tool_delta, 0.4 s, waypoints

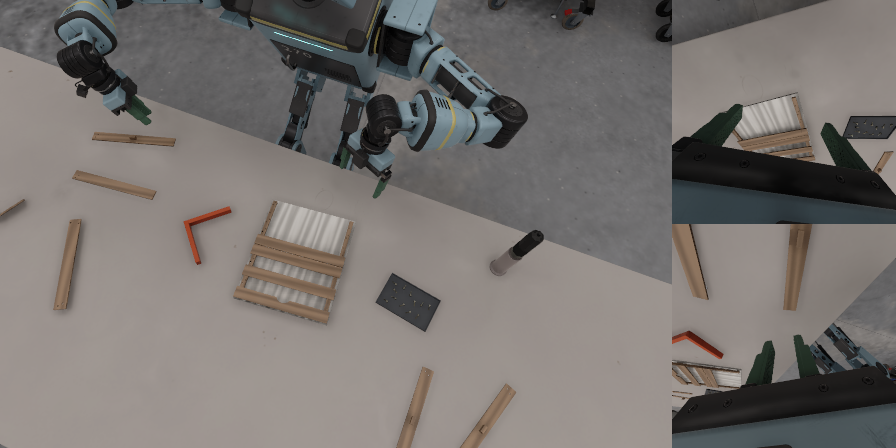R -493 913 760, 39 92 -1, -22 11 97, 28. L 103 883 553, -15 98 -14, 69 0 -72, 110. Base. Camera 1811, 4 90 43, 100 -5 0

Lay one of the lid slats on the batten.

R607549542503486535497 L500500500
